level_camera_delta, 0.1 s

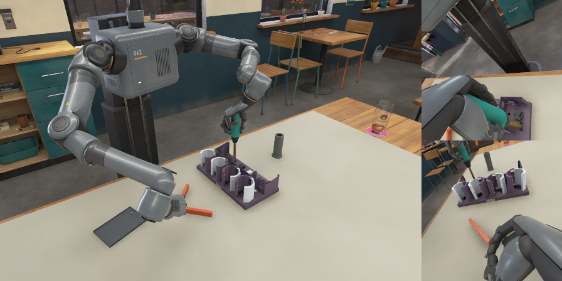R -157 656 697, -50 66 57, 86 31 40, 0, tips 18 38 107, 24 51 109, 6 44 68, -13 42 60. L 95 564 1026, 9 99 -9, 98 -11 -19, 28, tips 17 -26 123, 26 -70 124, 6 -69 124, -14 -43 56. Base. Camera 731, -1 51 86, 100 1 0

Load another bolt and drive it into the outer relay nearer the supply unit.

R520494503508521508500t501502499i500499498m500500500r500500500 L501505500500500500485t503474491i501513497m499512496r500501501 B500500500
